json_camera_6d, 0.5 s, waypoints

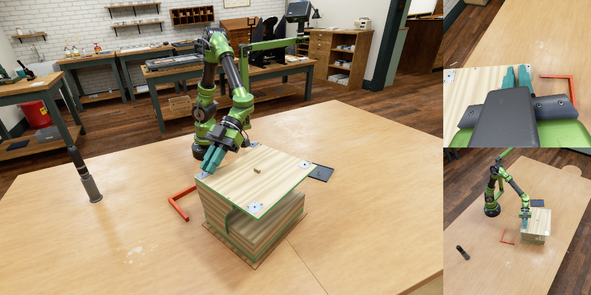R -38 56 643, -47 85 -22, -76 -27 59, 12. Camera 1350, -9 -86 -50
{"arm": {"position": [-0.038, 0.056, 0.643], "rotation": [-0.449, -0.444, -0.776, -0.759, -0.269, 0.593], "gripper": 0.012}}

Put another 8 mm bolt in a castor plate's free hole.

{"arm": {"position": [-0.006, 0.004, 0.634], "rotation": [-0.494, -0.392, -0.776, -0.741, -0.278, 0.612], "gripper": 0.012}}
